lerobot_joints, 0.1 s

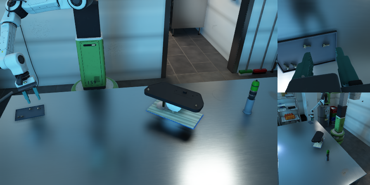R joints 109 84 -130 98 -84 43 -33, 548 -296 63, 19 23 -95, -29 94 17, 43. Torso joints 496. Base. Camera 1736 107 844, -83 12 -55, 14 99 0
{"j1.pos": 109.1, "j2.pos": 83.5, "j3.pos": -130.3, "j4.pos": 98.0, "j5.pos": -84.5, "j6.pos": 43.0, "j7.pos": -33.0, "grip.pos": 46, "t1.pos": 496.1, "forward.pos": 0.0, "left.pos": 0.0, "turn_left.pos": 0.0}

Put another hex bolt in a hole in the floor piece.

{"j1.pos": 109.4, "j2.pos": 83.5, "j3.pos": -128.1, "j4.pos": 103.8, "j5.pos": -102.1, "j6.pos": 44.0, "j7.pos": -4.1, "grip.pos": 46, "t1.pos": 499.0, "forward.pos": 0.1, "left.pos": -0.2, "turn_left.pos": 0.0}
